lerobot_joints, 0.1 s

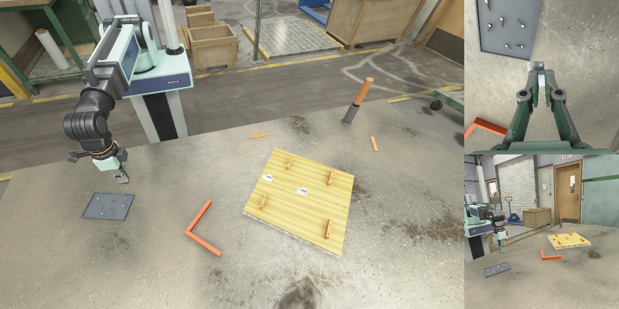R joints 9 88 30 29 0 -89 -94, 562 -82 91, -1 -1 -100, -100 9 1, 7. Torso joints 605. Base. Camera 1029 167 670, -61 16 -77, 26 96 -1
{"j1.pos": 8.9, "j2.pos": 88.3, "j3.pos": 30.4, "j4.pos": 29.1, "j5.pos": -0.4, "j6.pos": -88.6, "j7.pos": -94.0, "grip.pos": 8, "t1.pos": 605.0, "forward.pos": 0.0, "left.pos": 0.0, "turn_left.pos": 0.0}

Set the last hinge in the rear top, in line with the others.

{"j1.pos": 1.4, "j2.pos": 88.8, "j3.pos": 33.9, "j4.pos": 32.7, "j5.pos": 0.0, "j6.pos": -88.9, "j7.pos": -82.9, "grip.pos": 6, "t1.pos": 605.0, "forward.pos": 0.0, "left.pos": 0.0, "turn_left.pos": 0.0}
